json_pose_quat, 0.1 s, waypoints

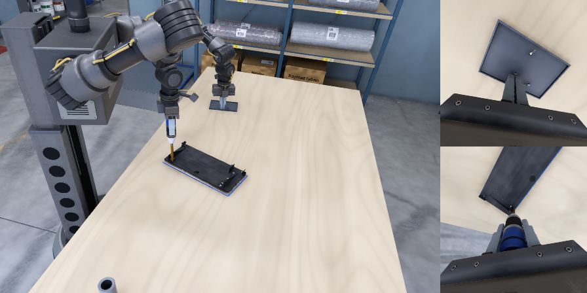R 346 -137 934, 0 0 -100, 17 -99 0, 35. L 589 321 775, 0 1 -100, 100 9 0, 2. Base. Camera 402 -1124 1575, 11 80 -59, 99 -9 6
{"right": {"position": [0.346, -0.137, 0.934], "rotation": [0.002, -0.996, -0.084, -0.002], "gripper": 0.035}, "left": {"position": [0.589, 0.321, 0.775], "rotation": [0.001, -0.675, -0.738, -0.003], "gripper": 0.002}, "base": [0.000, 0.000, 0.000]}

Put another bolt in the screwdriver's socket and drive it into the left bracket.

{"right": {"position": [0.346, -0.136, 0.935], "rotation": [0.002, -0.997, -0.083, -0.002], "gripper": 0.025}, "left": {"position": [0.590, 0.321, 0.774], "rotation": [0.002, -0.675, -0.738, -0.002], "gripper": 0.000}, "base": [0.000, 0.000, 0.001]}
